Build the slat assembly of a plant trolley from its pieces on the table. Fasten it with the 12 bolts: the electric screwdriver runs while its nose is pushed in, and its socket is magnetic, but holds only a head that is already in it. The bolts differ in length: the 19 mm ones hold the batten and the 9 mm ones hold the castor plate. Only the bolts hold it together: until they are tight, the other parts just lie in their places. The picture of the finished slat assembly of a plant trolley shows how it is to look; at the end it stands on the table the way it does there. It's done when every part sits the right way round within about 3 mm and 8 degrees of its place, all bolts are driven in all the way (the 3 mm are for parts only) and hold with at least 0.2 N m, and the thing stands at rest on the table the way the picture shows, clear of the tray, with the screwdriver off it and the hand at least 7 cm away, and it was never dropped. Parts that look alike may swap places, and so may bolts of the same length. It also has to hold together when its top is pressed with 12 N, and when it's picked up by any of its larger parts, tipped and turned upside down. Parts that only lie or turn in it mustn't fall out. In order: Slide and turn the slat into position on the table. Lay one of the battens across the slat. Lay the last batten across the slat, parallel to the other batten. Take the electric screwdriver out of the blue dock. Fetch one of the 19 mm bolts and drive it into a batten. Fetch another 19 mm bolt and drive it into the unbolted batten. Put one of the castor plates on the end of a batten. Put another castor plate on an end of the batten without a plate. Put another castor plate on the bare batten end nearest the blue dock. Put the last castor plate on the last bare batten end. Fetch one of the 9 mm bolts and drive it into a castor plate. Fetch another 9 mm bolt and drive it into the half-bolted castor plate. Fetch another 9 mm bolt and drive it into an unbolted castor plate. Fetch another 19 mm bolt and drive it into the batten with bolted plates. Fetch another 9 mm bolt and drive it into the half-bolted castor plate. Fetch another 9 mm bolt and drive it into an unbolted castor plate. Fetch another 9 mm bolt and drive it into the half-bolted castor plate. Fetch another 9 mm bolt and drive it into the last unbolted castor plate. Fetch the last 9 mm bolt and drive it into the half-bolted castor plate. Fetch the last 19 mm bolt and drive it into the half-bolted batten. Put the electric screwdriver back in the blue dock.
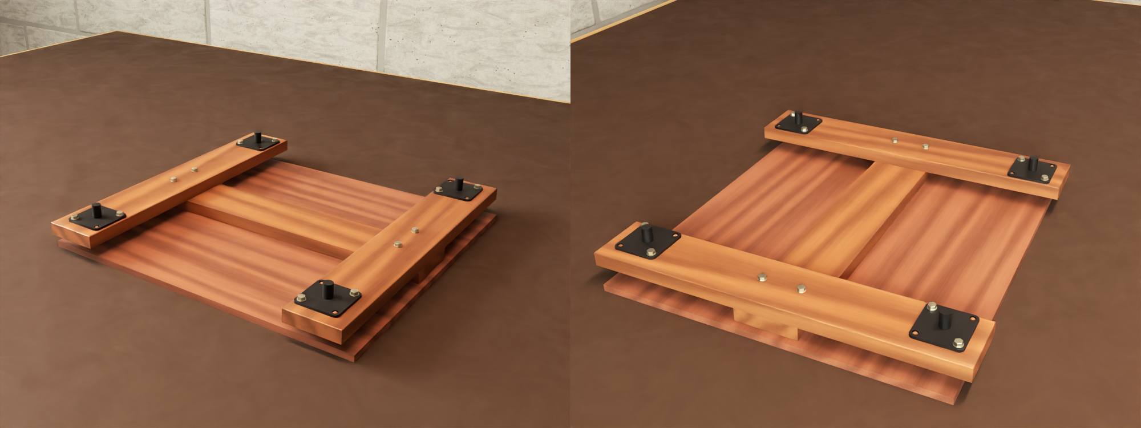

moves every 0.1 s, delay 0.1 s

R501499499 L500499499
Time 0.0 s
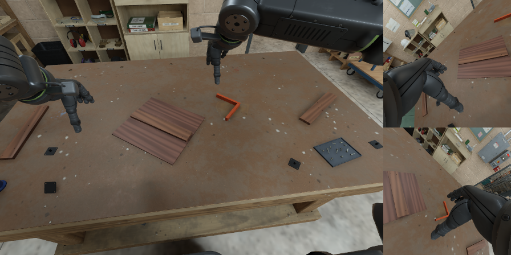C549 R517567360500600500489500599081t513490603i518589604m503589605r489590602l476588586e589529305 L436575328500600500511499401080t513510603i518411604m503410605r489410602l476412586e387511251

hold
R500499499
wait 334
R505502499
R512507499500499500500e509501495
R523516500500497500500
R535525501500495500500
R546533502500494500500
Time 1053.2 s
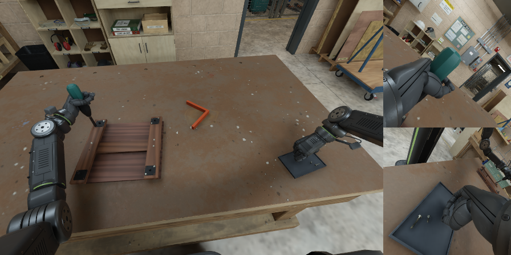C549 R605648336500600500407500463000t515534589i516545591m506537555r491535548l482535544e613567285 L408604386581501559559509420000t512463597i518477594m506467565r492468564l481469562e417611273

R499489500m500500501r500500501 Li503517485
R499493499
Rl500499501
Li504519482
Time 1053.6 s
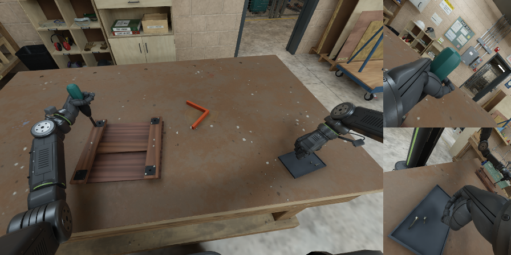C549 R605645336500600500407500463000t515533589i516545591m506537555r491535549l482535544e615565284 L408604386581501559559509420000t511463597i518476595m506467565r492468564l481469562e417611273

hold
hold
hold
hold
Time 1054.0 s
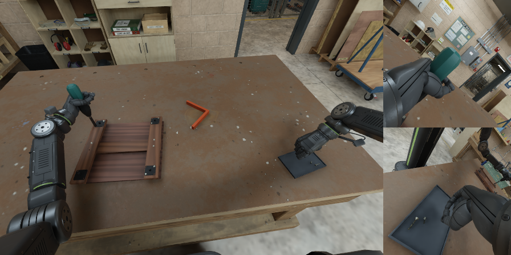C549 R605644336500600500407500463000t515533589i516545591m506537556r491535550l482534545e615565284 L408604386581501559559509420000t511463597i518477595m506467565r492468564l481469562e417611273

Li504518483
Rt500502500
hold
hold
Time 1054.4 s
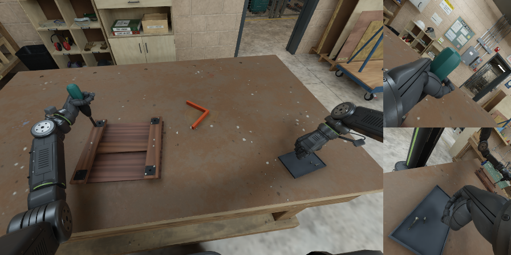C549 R605644336500600500407500463000t515533589i516545591m506537556r491535550l482534545e615565284 L408604386581501559559509420000t512463597i518477595m506467565r492468564l481469562e417611273

hold
hold
hold
hold
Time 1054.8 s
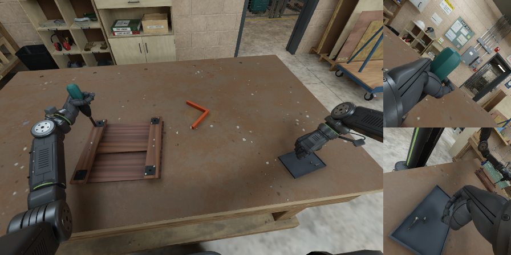C549 R605644336500600500407500463000t515533590i516545591m506537556r491535550l482534545e615565284 L408604386581501559559509420000t512463597i518477595m506467565r492468564l481469562e417611273

Li504517484
hold
hold
hold
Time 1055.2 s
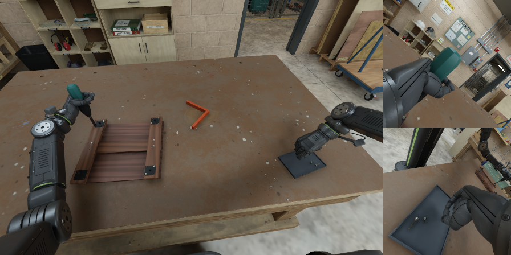C549 R605644336500600500407500463000t515533590i516545591m506537556r491535550l482534545e615565284 L408604386581501559559509420000t512463597i518477594m506467565r492468564l481469562e417611273

hold
hold
hold
hold
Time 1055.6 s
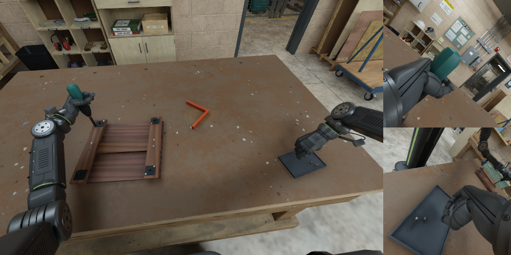C549 R605644336500600500407500463000t515533590i516545591m506537556r491535550l482534545e615565284 L408604386581501559559509420000t512463597i518477594m506467565r492468564l481469562e417611273

Li503517485
hold
hold
Li504519482
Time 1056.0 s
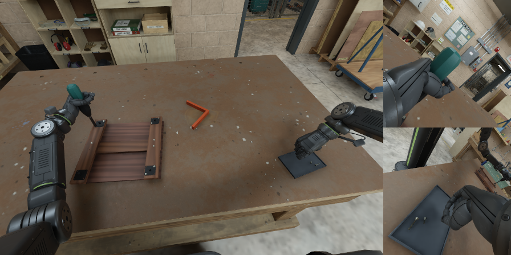C549 R605644336500600500407500463000t515533590i516545591m506537556r491535550l482534545e615565284 L408604386581501559559509420000t511463597i518476595m506467565r492468564l481469562e417611273

hold
hold
hold
hold
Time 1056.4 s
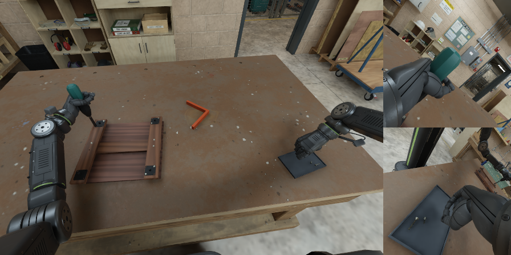C549 R605644336500600500407500463000t515533590i516545591m506537556r491535550l482534545e615565284 L408604386581501559559509420000t511463597i518477595m506467565r492468564l481469562e417611273

Li504518483
hold
hold
hold
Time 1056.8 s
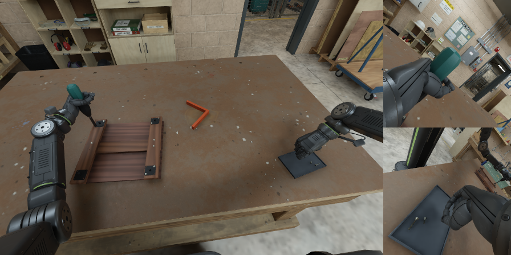C549 R605644336500600500407500463000t515533590i516545591m506537556r491535550l482534545e615565284 L408604386581501559559509420000t512463597i518477595m506467565r492468564l481469562e417611273

hold
hold
R497497499 L501503500500500499500
R492493498500501500500 L503500503497500501500i504517484
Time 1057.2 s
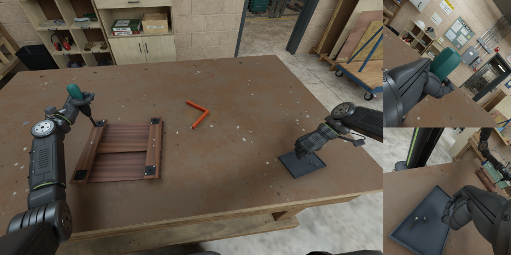C549 R605644336500600500407500463000t515533590i516545591m506537556r491535550l482534545e615565284 L408604386581501559559509420000t512463597i518477595m506467565r492468564l481469562e417611273

R484491495500503500500 L508500508494500505500
R473492491500506500500 L514502513490500509500
R464494486500509500500 L519507517486500512500
R458496482500511500500 L521511519484500514500
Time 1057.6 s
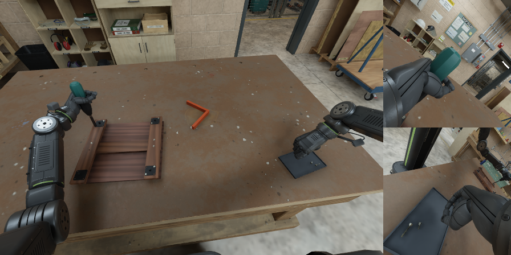C549 R601642334500600500406500465000t515533590i516545591m506537556r491535550l482534545e617564281 L410605387580509559558507419000t512463597i518477595m506467565r492468564l481469562e416610273

R454496480500512501500 L521515520482500516500
R452496480500512501500 L521518520482500516500t511481491
R451497481500512501500 L521517520481500517500
R451497482500512501500e505494491 L520511518481500516500i503517485
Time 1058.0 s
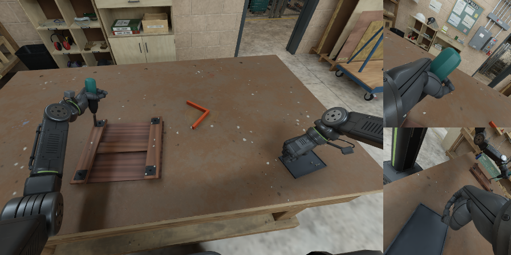C549 R588642329501600500403501477000t515534590i516545591m506537556r491535550l482534545e621561274 L417610394577533554557503418000t512463597i518477594m506467565r492468564l481469562e414605278

R451497483500512501500 L526505511481501514500
R451496483500512501500 L537499499480503509500
R452497482500513501500 L549498487479506504500i504519482
R452497482500513501500 L558501478479509500500t511482492
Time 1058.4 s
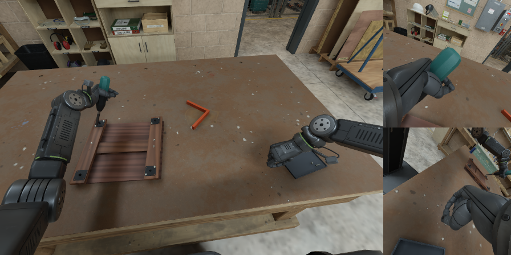C549 R573641324501600500401501490000t515534590i516545591m506537556r491535550l482534545e623560270 L425614397571555544555495417000t511462596i518476596m506467565r492468564l481469562e416599283

R452497484500514501500 L563504475479511498500
R451498486500514501500 L565506474479511497500
R450499488500515501500 L565507473479512496500
R449499489501515501500e491500520 L564508473479512496500
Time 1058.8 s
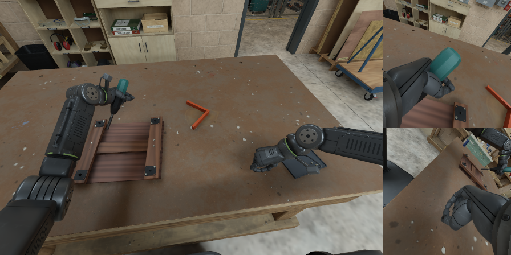C549 R558640320501600499400501504000t515534590i516545591m506537556r491535550l482534545e622560271 L444616390575562524547475415000t511463597i518477595m506467565r492468564l481469562e420600285

R449498489501515501500 L564508473480512496500i504518483e513494511
R450498490501515501500 L563508472480512496500e507488512
R450498490500516501500e483507527 L563509471480512496500e502483512
R449499492500517501500t501502499 L562512469480511496500e503482514
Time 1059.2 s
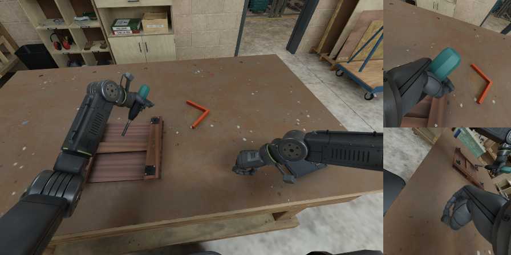C549 R542640317501600500402501521000t515534590i516545591m506537556r491535550l482534545e619559278 L465619381579561502536455418000t511463597i518477595m506467565r492468564l481469562e425599287

R449499494500518501500 L562514468480511496500e506481515
R450499496501518501500 L562515467480511496500e510481516
R451500498501519501500 L561516466480511496500e514481517
R452501501501519501500 L560515466480511496500e519481517
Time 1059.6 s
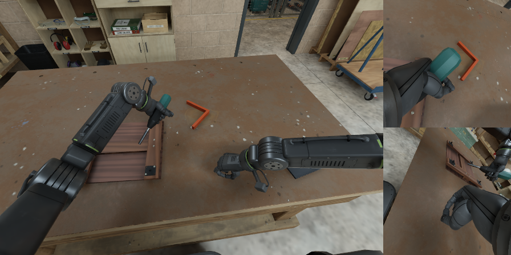C549 R527640315501600499407501538000t515534590i516545591m506537556r491535550l482534545e613565287 L485624371581555480525437426000t511463597i518477595m506467565r492468564l481469562e426595291

R455502503501519501500 L559515465481511496500i504517484e523481517
R458503505500518500500 L558515465481511496500e527481517
R464503505500516500500 L557515465482510497500e532483515
R471502504500513500500 L554515467483510497500e538488512
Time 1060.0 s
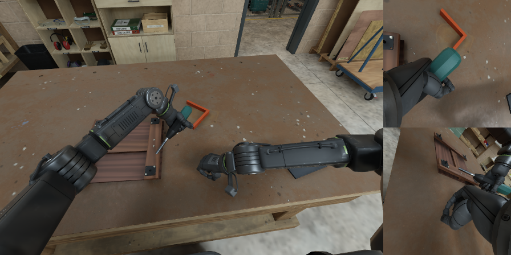C549 R513641316500600499416501555000t515534590i516545591m506537556r491535550l482534545e603574295 L504629359580545460513422439000t511463597i518477594m506467565r492468564l481469562e432590296

R481500503501509500500 L547512471485508497500e538490509
R489500501501506500500 L537509477489507498500t511481491
Rt500502499 L525505483492504499500
L514502490
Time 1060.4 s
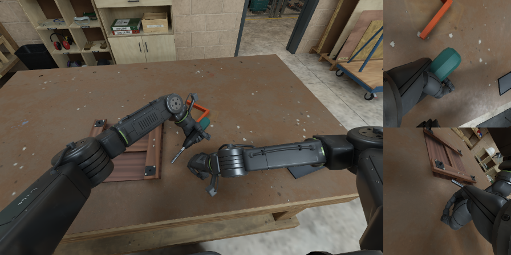C549 R505642318500600499424501564000t515534590i516545591m506537556r491535550l482534545e596579298 L519634349577534446505412452000t511463597i518477594m506467565r492468564l481469562e443587299

R499499499
Li503517485
hold
hold
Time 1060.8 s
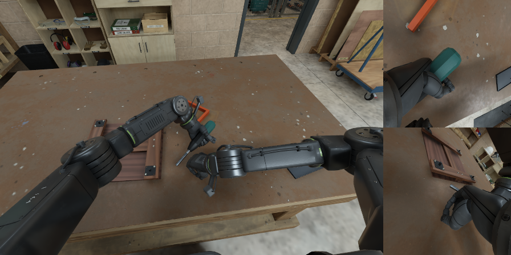C549 R505642318500600499424501565000t515534590i516545591m506537556r491535550l482534545e596579299 L523635347576531443504410456000t511462596i518476595m506467565r492468564l481469562e446587299

L499498498501500501500t511482492i504519482
hold
L499498499
hold
L499498499
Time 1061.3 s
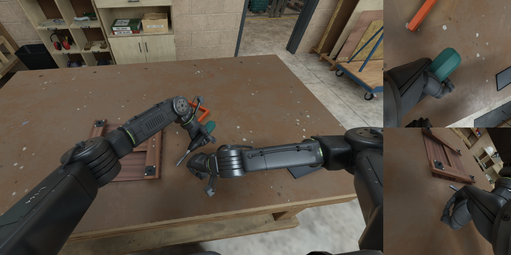C549 R505642318500600499424501565000t515534590i516545591m506537556r491535550l482534545e596579299 L523635347576532443504411455000t511463597i518477595m506467565r492468564l481469562e446587299

hold
Li504518483
R496497498t499501499
R489493497
R479487497
R468481498
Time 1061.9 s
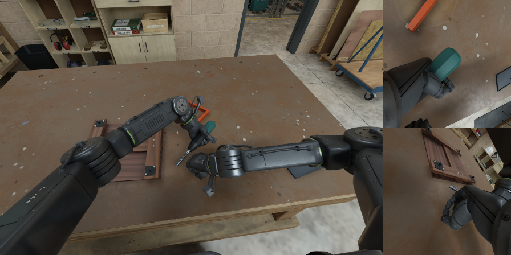C549 R504641318500600499424501565000t515534590i516545591m506537556r491535550l482534545e595579299 L523634347576532443504411455000t511463597i518477595m506467565r492468564l481469562e446587299

R460480502
R455484509
R454490516
R455495521
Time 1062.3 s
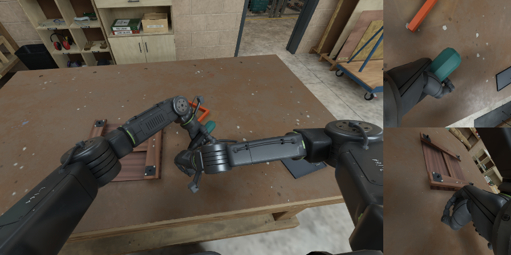C549 R493636318500600499424501565000t514534590i516545591m506537556r491535550l482534545e586580305 L523634347576532443504411455000t511463597i518477595m506467565r492468564l481469562e446587299

R459497522500500500500 Li504517484
R466499519
R476499514e475497508
R486499507
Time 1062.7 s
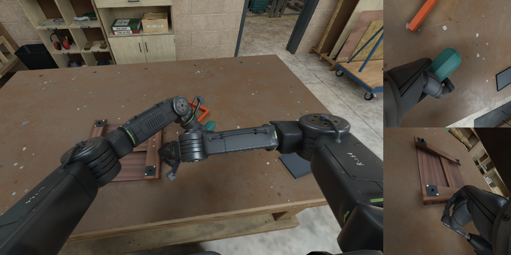C549 R480635325501600498424502565000t514534590i516545591m506537556r491535550l482534545e573580310 L523634347576532443504411455000t511463597i518477594m506467565r492468564l481469562e446587299

R494499503
hold
hold
hold
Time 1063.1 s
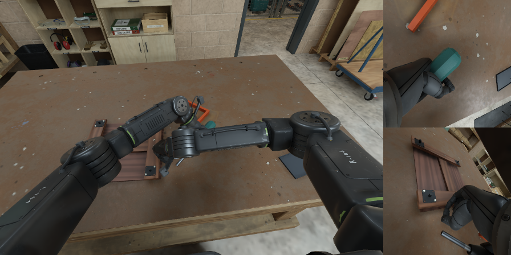C549 R477635328501600499424501565000t514534590i516545591m506537556r491535550l482534545e569579311 L523635347576532443504411455000t512463597i518477594m506467565r492468564l481469562e446587299

hold
hold
Li503517485
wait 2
Li504519482
hold
R503502496t501502499
R508507493
R514513489
R519517486
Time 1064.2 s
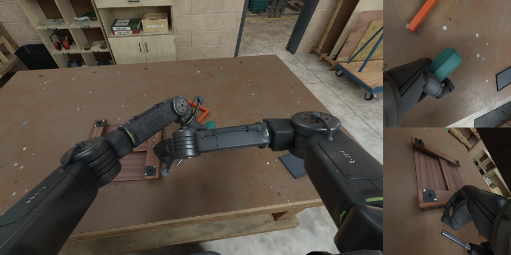C549 R478636327500600499424501565000t515534590i516545591m506537556r491535550l482534545e570580311 L523635347576532443504411455000t511463597i518477595m506467565r492468564l481469562e446587299

R520517488 Li504518483
R517512492
R512507497
hold
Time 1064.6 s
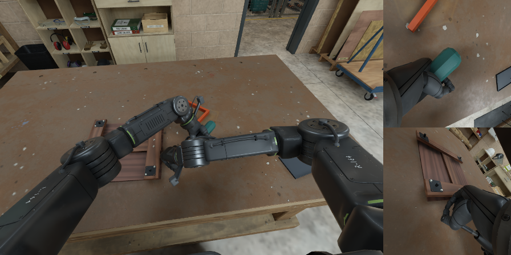C549 R483641324500600499424501565000t515534590i516545591m506537556r491535550l482534545e576583308 L523635347576532443504411455000t511463597i518477595m506467565r492468564l481469562e446587299

R503499499
hold
R500498499
hold
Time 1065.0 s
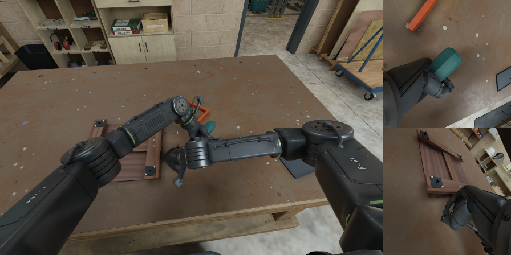C549 R485641323500600499424501565000t515534590i516545591m506537556r491535550l482534545e577583307 L523635347576532443504411455000t511463597i518477595m506467565r492468564l481469562e446587299

hold
Rt500503498i501496498m500500501 Li504517484
R501500500t501507496i502493496
R502501501t501511494i502490494m500500499r500500499l501501499
R503500502m500500498r500500498
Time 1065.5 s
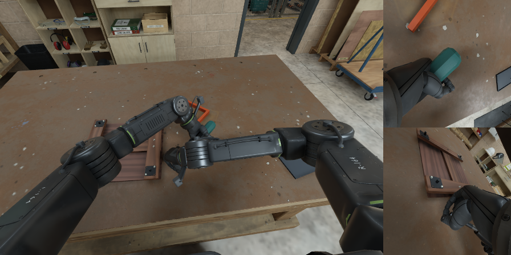C549 R485641324500600499424501565000t515534589i517544591m506537556r491535550l482534545e577583308 L523635347576532443504411455000t512463597i518477594m506467565r492468564l481469562e446587299

R503501502501499499500l501501498
R503500502502499498500m500500498r500501498l500501498
R502500502505500496500m500501498
R499499498500500500500
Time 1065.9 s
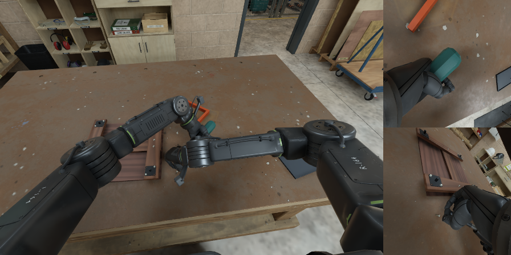C549 R486642325501600499424501565000t513536589i516543590m506537554r491536548l482535543e578582307 L523635347576532443504411455000t512463597i518477594m506467565r492468564l481469562e446587299

Ri502491495
hold
Rt503510495 Li503517485
Ri502491494
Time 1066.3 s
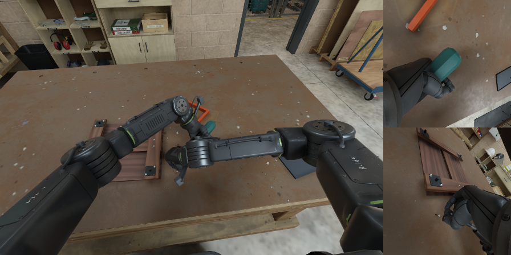C549 R486641324501600500424501565000t513536589i516543591m506538553r491536547l482535543e578583307 L523635347576532443504411455000t512463597i518477594m506467565r492468564l481469562e446587299

hold
R500499500502500499500t503511494i502490494 Li504519482
R502498503507500494500
R503498505510501492500t503510494i502491494
R502499503505501496500t503505497i501496497m500499503r500500501l501499502
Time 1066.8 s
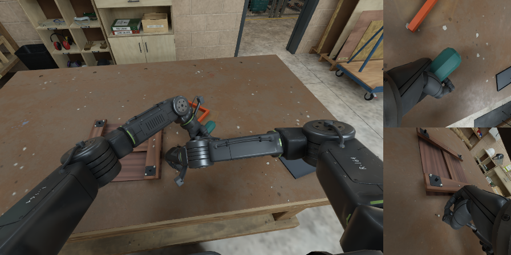C549 R486641325502600501424501565000t513536590i516543591m506538553r491536547l482535543e577583308 L523635347576532443504411455000t511463597i518477595m506467565r492468564l481469562e446587299

R500500499497501503500t502497500i500504500m500498506r500498505
R498499496493500506500t501492501i499508501m499500507r500498507l500499505
R497496493493500506500i499508501m499499506l500499503
R495488490i499505501m500500505r500499504 Li504518483
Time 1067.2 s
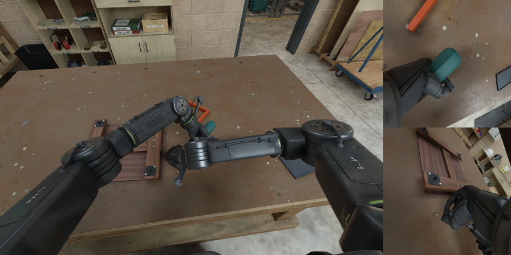C549 R487641325504600503425501566000t515533589i516546591m506537558r491534551l482534545e577583308 L523635347576532443504411455000t511463597i518477595m506467565r492468564l481469562e446587299

R500483486497500502500i499502500m500500502r500500502l500500501
R518485481499500501500m500500501l500500501
R537493478e538492486
R551506481l500500501
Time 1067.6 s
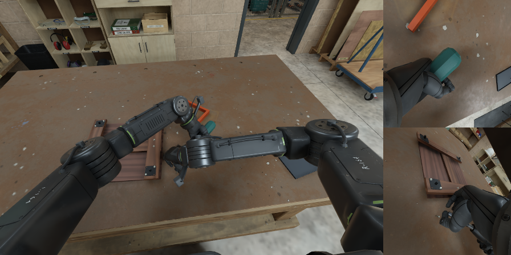C549 R487637322500600499424501565004t515528590i515551592m505537562r491534555l482534548e580582307 L523635347576532443504411455000t511463597i518477595m506467565r492468564l481469562e446587299

R553515487l500500501
R544518492l500500501
R531515496
R517509498l501499501
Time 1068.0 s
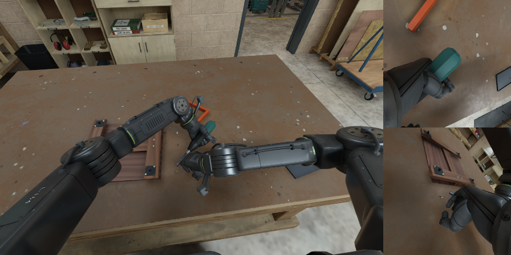C549 R502640317500600499424500566004t515528590i515551592m505536562r491534555l482534549e594580299 L523634347576532443504411455000t511463597i518477595m506467565r492468564l481469562e446587299

Li504517484
hold
hold
hold
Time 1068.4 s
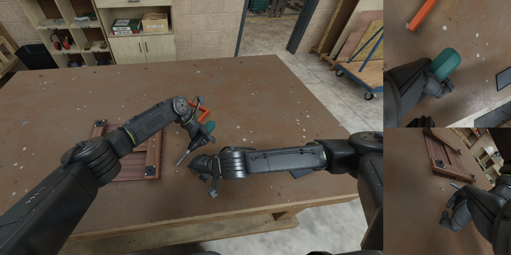C549 R507643317500600499424501565004t515528590i515551592m505536562r491534555l482533550e598580297 L523634347576532443504411455000t512463597i518477594m506467565r492468564l481469562e446587299

hold
hold
hold
hold
hold
hold
Li503517485
hold
hold
Li504519482
Li504519481
hold
Li504518482
Li504517484
hold
Li503517485
hold
Li504518483
Li504519481
hold
Li504518483
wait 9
Li504517484
hold
hold
hold
hold
hold
hold
Li503517484
hold
hold
hold
hold
hold
hold
hold
Lt511481491
hold
hold
hold
Li504517485
hold
hold
Lt511482492i504519482
hold
hold
hold
hold
Li504518483
hold
hold
hold
hold
hold
hold
hold
L493494497502501502500
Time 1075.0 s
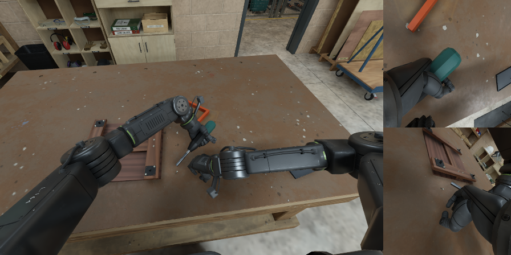C549 R507643317500600499424501565004t515528590i515551592m505536562r491534555l483533550e598580297 L523634347576532443504411455000t511463597i518477594m506467565r492468564l481469562e446587299

L485489495504502504500i504517484e480490503
L472481493508504507500
R499500498 L461475490511505509500
L451470488514507511500e444476498
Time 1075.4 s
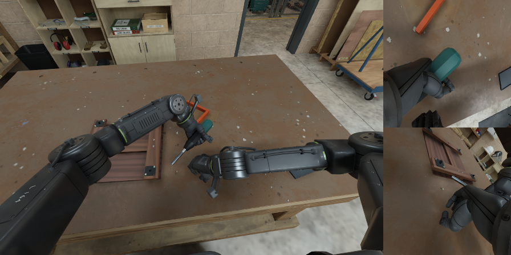C549 R506643317500600499424501565004t515528590i515551592m505536562r491534555l483533550e598580297 L518632346573538444507413450000t512463597i518477594m506467565r492468564l481469562e440585300

L445467487516508513500e441465497
L441468487517509514500e442461494
L439471487517509514500
L438474486517509514500e448467484
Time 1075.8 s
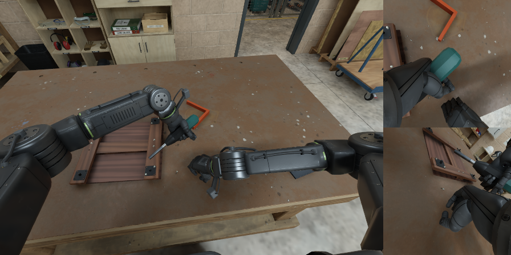C549 R507643317500600499424501565004t515528590i515551592m505536562r491534555l483533550e598580297 L501623343563556447513425435000t512463597i518477594m506467565r492468564l481469562e422576299

L437476487517509515500i503517485e450463481
L436480487518510515500e453464477
L436484487518510515500
L435488487517509515500i504519482
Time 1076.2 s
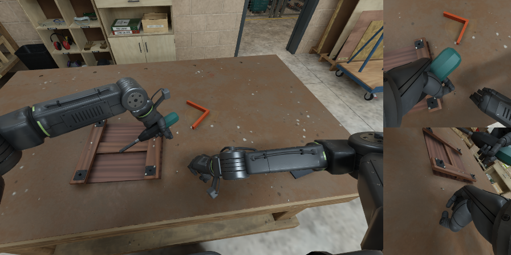C549 R507643317500600499424501565004t515528590i515551592m505536562r491534555l483533550e598581297 L481617340549574455516441421000t511462597i518476596m506467565r492468564l481469562e406566293

L435491488517509515500e459482466
L434493488517509515500
L434495488518509515500
L434498487518509515500
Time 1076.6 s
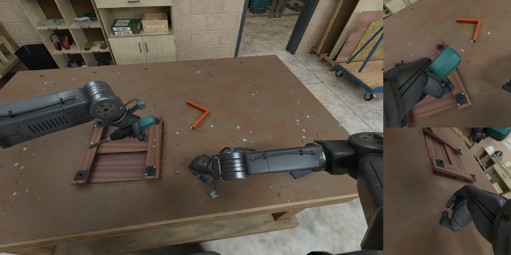C549 R507643317500600499424501565004t515528590i515551592m505536562r491534555l483533550e598580297 L460615337533588466515460410000t511463597i518477595m506467565r492468564l481469562e392560283

L434501488518509515500
L434504488517508514500i504518483
L435506489516508514500
L439507490516507513500
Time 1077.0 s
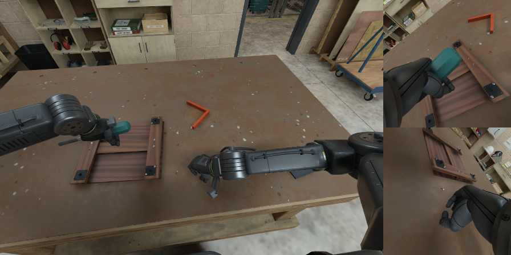C549 R507643317500600499424501565004t515528590i515551592m505536562r491534555l483533550e598580297 L439616335517597482511480403000t511463597i518477595m506467565r492468564l481469562e381558268

L444508492515507513500
L455507494512506511500
L466505496509504508500
L480502498505502505500
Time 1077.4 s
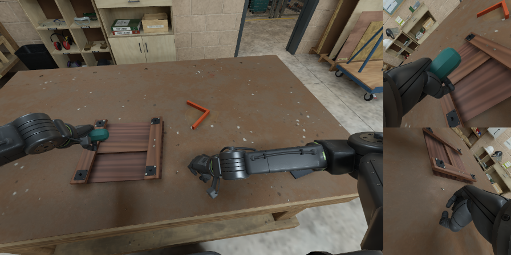C549 R507643317500600499424501565004t515528590i515551592m505536562r491534555l483533550e598580297 L422619333504600497505497400000t511463597i518477595m506467565r492468564l481469562e374559254

L490500499
hold
hold
Li504517484
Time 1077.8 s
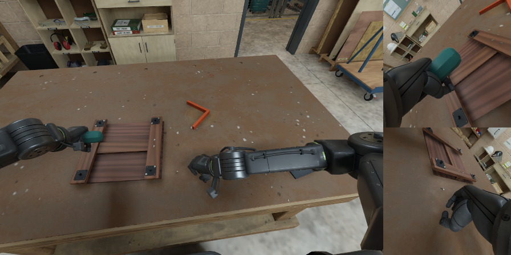C549 R507643317500600499424501565004t515528590i515551592m505536562r491534555l483533550e598580297 L417620333502600500504500400000t511463597i518477594m506467565r492468564l481469562e373559250

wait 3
R497500502500498500500
R491501505500495500500
R483502509500490500500
R476503512501485500500
